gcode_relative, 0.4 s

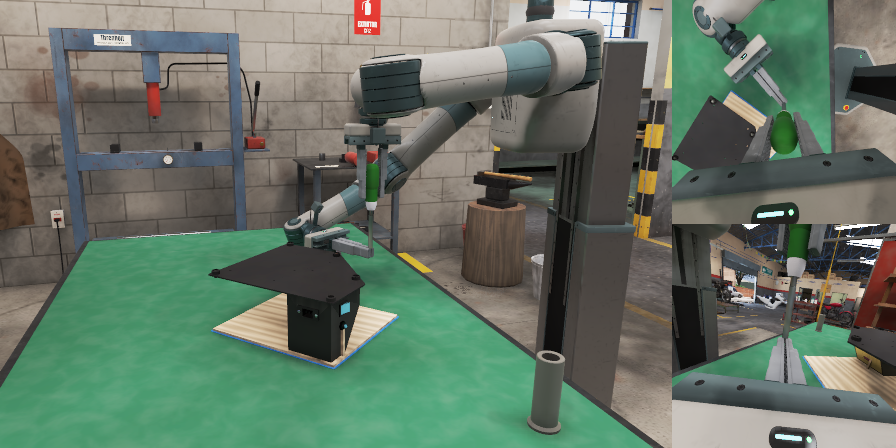R 472 75 102, -71 70 -2, 70 71 0, 2. L 465 80 254, 1 0 -100, -97 -26 -1, 36. Base. Camera 579 1355 486, -2 -97 -24, -100 2 0

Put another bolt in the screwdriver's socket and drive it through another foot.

T1 G91 G1 X0.5 Y-0.3 Z-0.8 A0.0 B0.0 C0.0 S15.9
T2 G91 G1 X0.0 Y0.0 Z0.0 A0.0 B0.0 C0.0 S26.3
